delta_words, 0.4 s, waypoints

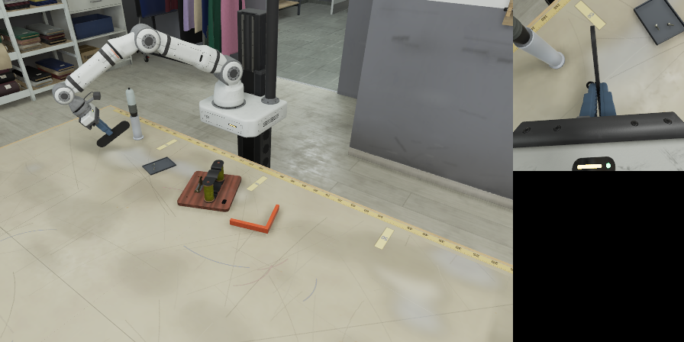R -605 734 1391, 52 83 22, 28 8 -96, 4. Base. Camera 844, 0 55 83, 100 0 0

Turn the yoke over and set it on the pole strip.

R left 1 down 8 away 3 tipaway 12 cw 30 tipleft 1 close 4 B500500500
